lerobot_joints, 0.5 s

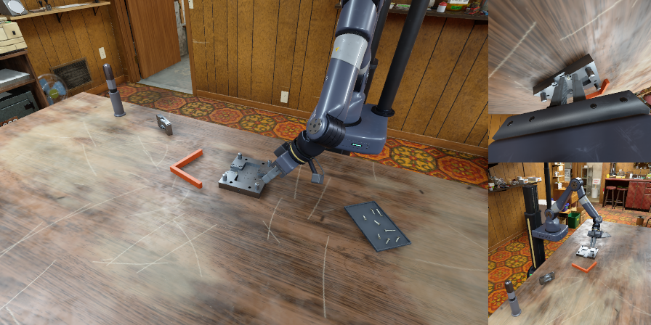R joints 0 47 91 -48 51 -43, 513 -128 802, 3 -57 -82, 97 -17 15, 13. Torso joints 430. Base. Camera 1113 52 1318, -74 -32 -60, -41 91 2
{"j1.pos": 0.1, "j2.pos": 46.9, "j3.pos": 91.4, "j4.pos": -47.5, "j5.pos": 50.8, "j6.pos": -43.3, "grip.pos": 12, "t1.pos": 430.0, "forward.pos": 0.0, "left.pos": 0.0, "turn_left.pos": 0.0}

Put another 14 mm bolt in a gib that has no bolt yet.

{"j1.pos": -6.4, "j2.pos": 41.6, "j3.pos": 96.0, "j4.pos": -52.4, "j5.pos": 49.5, "j6.pos": -23.7, "grip.pos": 12, "t1.pos": 430.0, "forward.pos": 0.0, "left.pos": 0.0, "turn_left.pos": 0.0}
